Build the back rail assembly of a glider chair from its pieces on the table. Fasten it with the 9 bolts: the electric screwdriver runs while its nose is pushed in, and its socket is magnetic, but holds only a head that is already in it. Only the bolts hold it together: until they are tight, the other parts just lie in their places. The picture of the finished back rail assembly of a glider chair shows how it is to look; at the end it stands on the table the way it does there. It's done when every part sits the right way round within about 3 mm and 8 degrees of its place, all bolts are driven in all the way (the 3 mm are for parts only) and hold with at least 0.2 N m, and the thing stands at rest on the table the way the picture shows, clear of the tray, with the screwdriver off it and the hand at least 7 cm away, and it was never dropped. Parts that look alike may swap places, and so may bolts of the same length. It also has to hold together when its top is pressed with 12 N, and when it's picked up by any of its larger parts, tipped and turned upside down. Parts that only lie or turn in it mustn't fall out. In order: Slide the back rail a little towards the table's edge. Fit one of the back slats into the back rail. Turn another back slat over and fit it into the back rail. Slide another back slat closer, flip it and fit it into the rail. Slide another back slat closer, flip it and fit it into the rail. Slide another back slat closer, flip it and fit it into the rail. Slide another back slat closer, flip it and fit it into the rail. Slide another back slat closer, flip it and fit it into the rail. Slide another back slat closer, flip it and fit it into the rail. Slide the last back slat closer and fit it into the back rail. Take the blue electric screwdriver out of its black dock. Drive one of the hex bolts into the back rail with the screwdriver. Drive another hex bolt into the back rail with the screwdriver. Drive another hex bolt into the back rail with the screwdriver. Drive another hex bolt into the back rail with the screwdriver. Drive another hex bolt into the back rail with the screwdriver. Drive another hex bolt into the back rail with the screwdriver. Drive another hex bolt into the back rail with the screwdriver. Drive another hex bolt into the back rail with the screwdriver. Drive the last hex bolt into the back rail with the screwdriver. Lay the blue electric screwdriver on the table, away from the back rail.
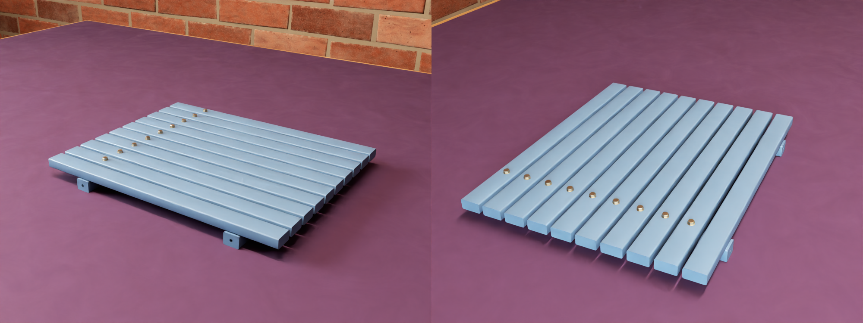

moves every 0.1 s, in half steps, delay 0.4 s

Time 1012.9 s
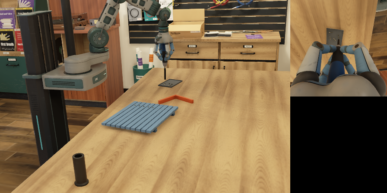C519 R522613775499600500467500594024t500478655i519500655m500521655r479500655e460515758

Rt499521489i475499485m494468479r533499478
Rt499521489i475499485m494468479r533499478
Rt499521489i475499485m494468479r533499478
Rt499521489i475499485m494468479r533499478
Rt499521489i475499485m494468479r533499478
Rt499521489i475499485m494468479r533499478
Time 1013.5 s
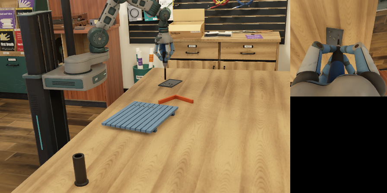C519 R523613775500600500467499594024t500478655i519500655m500521655r479500655e461515758

Rt499521489i475499485m494468479r533499478
Rt499521489i475499485m494468479r533499478
Rt499521489i475499485m494468479r533499478
Rt499521489i475499485m494468479r533499478
Rt499521489i475499485m494468479r533499478
Rt499521489i475499485m494468479r533499478
Rt499521489i475499485m494468479r533499478
Rt499521489i475499485m494468479r533499478
Rt499521489i475499485m494468479r533499478
Rt499521489i475499485m494468479r533499478
Rt499521489i475499485m494468479r533499478
Rt499521489i475499485m494468479r533499478
Rt499521489i475499485m494468479r533499478
Rt499521489i475499485m494468479r533499478
Rt499521489i475499485m494468479r533499478
Rt499521489i475499485m494468479r533499478
Rt499521489i475499485m494468479r533499478
Rt499521489i475499485m494468479r533499478
Rt499521489i475499485m494468479r533499478
Rt499521489i475499485m494468479r533499478
Rt499521489i475499485m494468479r533499478
Rt499521489i475499485m494468479r533499478
Rt499521489i475499485m494468479r533499478
Rt499521489i475499485m493468479r533499478
Rt499521489i475499485m493468479r533499478
R496504495t499521489i475499485m493468479r533499478
R495512491t499521489i475499485m493468479r533499478
R494516489t499521489i475499485m493468479r533499478
R495514491t499521489i475499485m493468479r533499478
R496508495t499521489i475499485m493468479r533499478
R499506498t499521489i475499485m493468479r533499478
R500504500t499521489i475499485m493468479r533499478
R500504500t499521489i475499485m493468479r533499478
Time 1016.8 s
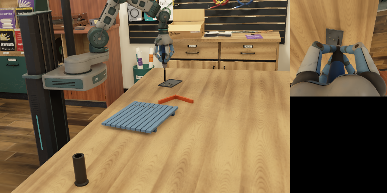C519 R522616774500600500467499594024t500478655i519500655m500521655r479500655e461515758

R499504498t499521489i475499485m493468479r533499478
R500504500500502500500t499521489i475499485m493468479r533499478
R503500501500518500500t499521489i475499485m493468479r532499479
R506500504500538500500t499521489i475499485m493468479r532499479
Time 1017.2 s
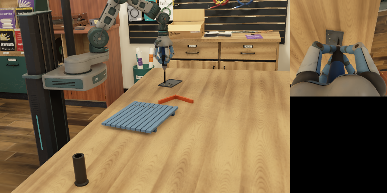C519 R522618773500600500467499594024t500478655i519500655m500521655r479500655e462516758

R511500507500550500500t499521489i475499485m493468479r533499478
R511500509500556500500t499521489i475499485m493468479r534499477e502512514
R511500509500560500500t499521489i475499485m493468479r534499477
R512500511499564498500t499521489i475499485m493468479r533499478
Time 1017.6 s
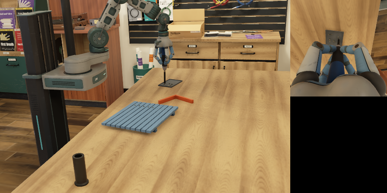C519 R522619773500600500472499596024t500478655i519500655m500521655r479500655e462516758

R514500510499568498500t499521489i475499485m493468479r533499478
R512500511500570500500t499521489i475499485m493468479r533499478
R511500513500574500500t499521489i475499486m493468479r533499478
R513500513500576500500t499521489i475499485m493468479r533499478
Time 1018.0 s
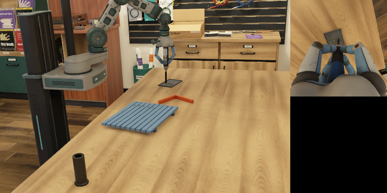C519 R524619775499600500511500599024t500478655i519500655m500521655r479500655e463518760

R510500511502578499500t499521489i475499485m493468479r533499478
R510500511501578497500t499521489i475499485m493468479r533499478
R509500514499580498500t499521489i475499485m493468479r533499478
R507500515500580500500t499521489i475499485m493468479r533499478
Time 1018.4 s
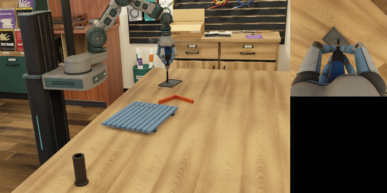C519 R526619778500600500559500581024t500478655i519500655m500521655r479500655e464520762

R505500515502580499500t499521489i475499485m493468479r533499478e499514511
R504500513502580499500t499521489i475499485m493468479r533499479
R501500516500578500500t499521489i475499485m493468479r532499479
R502502514500576500500t499521489i475499485m493468479r533499478
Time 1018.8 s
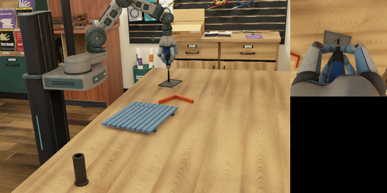C519 R528619780500600499594500535024t500478655i519500655m500521655r479500655e466522764

R501502515501574497500t499521489i475499485m493468479r533499478
R499500515501574497500t499521488i475499485m493468478r533499478
R499500515500570500500t499521489i475499485m493468479r532499479
R499500515500566500500t499521489i475499485m493468479r533499478
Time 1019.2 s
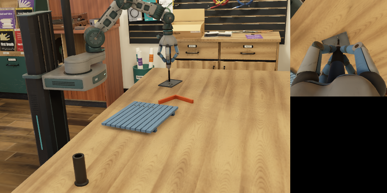C519 R529619783500600499598500478024t500478655i520500655m500521655r479500655e466525766

R498500513502562499500t499521489i475499485m493468479r533499478
R498500513502558499500t499521489i475499485m493468479r533499478
R499500511500554500500t499521489i475499485m493468479r533499478
R499500509500546500500t499521489i475499485m493468479r533499478
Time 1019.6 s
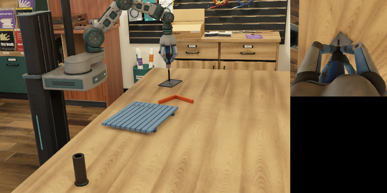C519 R529619787500600499573499431024t500478655i520500655m500521655r479500655e465526768

R498500507502528499500t499521488i475499485m493468479r533499478e496508506
Rt499521488i475499485m493468479r533499478
Rt499521488i475498485m493468479r533499478
Rt499521489i475498485m493468479r533499478
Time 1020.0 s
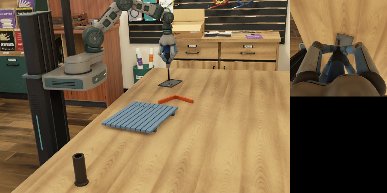C519 R529619789500600499537499407024t500478655i519500655m500521655r479500655e465527769

Rt499521489i475498485m493468479r533499478
Rt499521489i475498485m493468479r533499478
Rt499521489i475498485m493468479r533499478
Rt499521488i475498485m493468479r533499478
Rt499521488i475498485m493468479r533499478
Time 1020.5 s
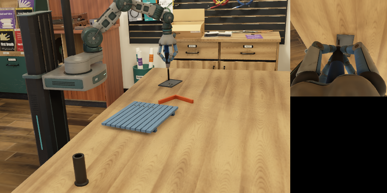C519 R529619790500600500525500403024t500478655i519500655m500521655r479500655e464528770

R500502500500504500500t499521488i475498485m493468479r533499478
R500502500500522500500t499521489i475498485m493468479r533499478
R498502501500538500500t499521489i475498485m493468479r533499478
R498502501500546500500t499521488i475498485m493468479r533499478
R498502501500544500500t499521489i475498485m493468479r533499478
R500500500500528500500t499521489i475498485m493468479r533499478
R500496500t499521489i475498485m493468479r533499478
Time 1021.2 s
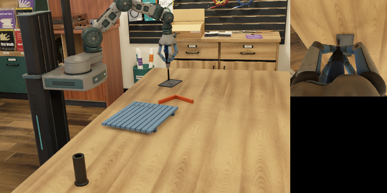C519 R529619790500600499515499401024t500478655i519500655m500521655r479500655e464528770

R500490500t499521488i475498485m493468479r534499477
R499486498502498499500t499521488i475498485m493468479r534499477
R496486489508496498500t499521488i475498485m493468479r533499477
R491490478513494496500t499521489i475498485m493468479r533499478
